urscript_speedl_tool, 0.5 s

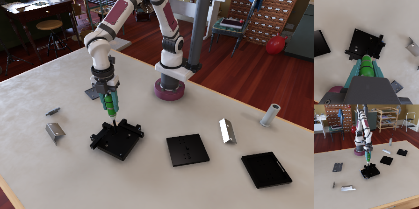R -166 467 482, -1 100 0, -98 -1 21, 31. Camera 652, 1 68 73, 100 -1 0

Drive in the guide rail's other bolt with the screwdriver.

speedl(in_tool([-0.002, 0.000, 0.001, 0.00, 0.00, 0.00]), a=5)
rq_move(254)
